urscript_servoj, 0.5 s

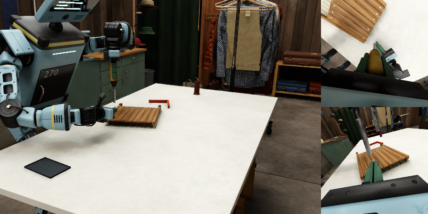R joints 66 36 -51 88 129 -54 97, 507 -50 869, -3 99 -15, 100 3 0, 2. L joints 126 4 -79 77 96 -102 -65, 503 -39 1041, -1 -1 -100, 65 -76 0, 34. Torso joints 396. Base. Camera 1361 -1259 1328, -43 86 -29, 89 45 2
servoj([1.1541, 0.6201, -0.8963, 1.5366, 2.2568, -0.9495, 1.6946]) # right
rq_move(251) # right
servoj([2.1949, 0.0614, -1.3861, 1.3362, 1.6777, -1.7862, -1.1374]) # left
rq_move(176) # left
set_torso([0.396])
set_base([0.000, 0.000, 0.0000])

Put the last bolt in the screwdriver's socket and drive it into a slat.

servoj([1.1543, 0.6210, -0.8961, 1.5380, 2.2568, -0.9489, 1.6950]) # right
rq_move(254) # right
servoj([2.1717, 0.0596, -1.3977, 1.3412, 1.6559, -1.7670, -1.1374]) # left
rq_move(198) # left
set_base([0.000, 0.000, 0.0001])
